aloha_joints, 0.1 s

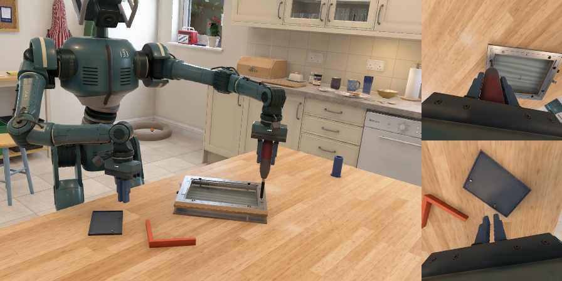R joints 53 16 -68 87 -132 93 121, 478 -42 70, 11 1 -99, -86 -49 -10, 10. L joints 85 35 -82 40 84 -90 -36, 613 389 198, -1 0 -100, -64 -77 1, 35. Torso joints 416. Base. Camera 1623 -395 614, -84 47 -28, 47 88 7
[1.477, 0.616, -1.429, 0.696, 1.459, -1.576, -0.622, 0.32, 0.921, 0.287, -1.180, 1.516, -2.298, 1.622, 2.115, 0.09, 0.416, 0.000, 0.000, 0.000]

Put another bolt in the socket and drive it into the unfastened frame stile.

[1.479, 0.618, -1.428, 0.700, 1.459, -1.578, -0.620, 0.01, 0.908, 0.268, -1.142, 1.480, -2.289, 1.653, 2.236, 0.09, 0.416, 0.000, 0.000, 0.000]
